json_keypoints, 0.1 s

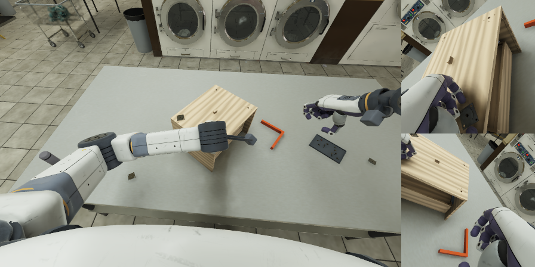R 479 -331 303, 0 1 -100, 82 57 1, 26, tips 16 18 106, 16 75 107, 6 43 74, -10 41 66, -21 39 59. L 460 -14 189, 2 3 -100, -100 0 -2, 23, tips 17 -20 106, 17 -74 106, 6 -43 72, -10 -41 64, -21 -39 58. Base. Camera 121 6 713, 58 5 -81, 9 -100 0
{"right": {"points": [478.4, -331.8, 423.4, 459.8, -344.1, 303.3, 497.7, -317.8, 303.6], "thumb": [16.1, 18.1, 106.1], "index": [16.3, 75.1, 107.1], "middle": [6.1, 43.5, 74.2], "ring": [-9.8, 40.6, 66.0], "little": [-21.1, 38.8, 59.4]}, "left": {"points": [457.8, -18.2, 308.9, 437.9, -14.1, 188.7, 481.4, -14.2, 189.3], "thumb": [16.6, -20.3, 105.6], "index": [16.9, -74.3, 106.3], "middle": [6.2, -43.4, 72.2], "ring": [-9.7, -40.7, 63.9], "little": [-21.0, -39.4, 57.8]}, "base": [0.0, 0.0, 0.000]}

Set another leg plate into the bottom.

{"right": {"points": [479.4, -331.6, 423.1, 460.5, -344.1, 303.0, 498.8, -317.5, 303.2], "index": [16.2, 75.0, 107.1], "middle": [6.1, 43.6, 73.5], "ring": [-9.8, 40.7, 65.7], "little": [-20.8, 39.1, 58.6]}, "left": {"points": [458.1, -17.0, 305.2, 437.4, -12.5, 185.1, 481.7, -12.6, 185.6], "thumb": [16.3, -19.6, 105.8], "index": [16.7, -74.6, 107.5], "middle": [6.2, -43.4, 72.8], "ring": [-9.7, -40.1, 65.3], "little": [-21.0, -39.4, 58.2]}, "base": [0.0, -0.1, 0.000]}
